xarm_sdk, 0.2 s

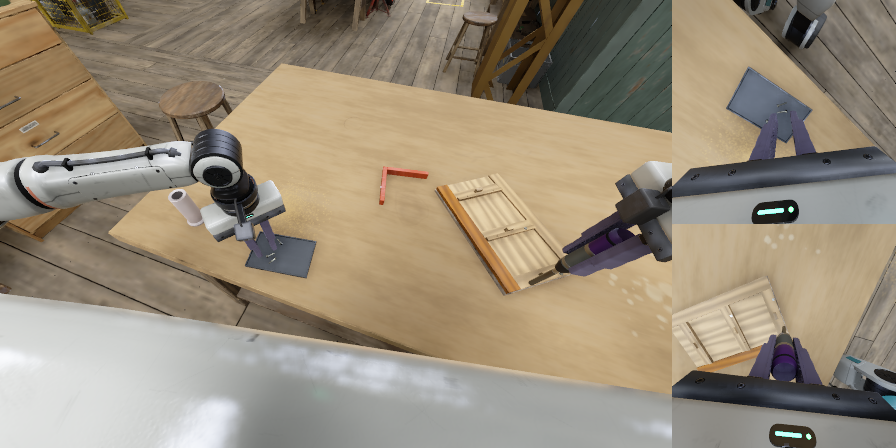R 376 -382 142, 0 0 -100, -100 9 0, 29. L 370 205 41, 1 0 -100, -63 78 0, 24. Base. Camera 140 11 526, 54 8 -84, 14 -99 0
right.set_servo_cartesian([375.8, -382.4, 141.9, -180.0, -0.3, -94.9])
right.set_gripper_position(195)
left.set_servo_cartesian([369.7, 205.2, 41.5, -179.9, 0.3, -140.8])
left.set_gripper_position(159)
base.move(0.0, 0.0, 0.0)

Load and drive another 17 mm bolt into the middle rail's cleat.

right.set_servo_cartesian([375.0, -391.5, 140.9, -180.5, 4.2, -95.0])
right.set_gripper_position(0)
left.set_servo_cartesian([369.6, 204.8, 41.3, -179.9, 0.3, -140.9])
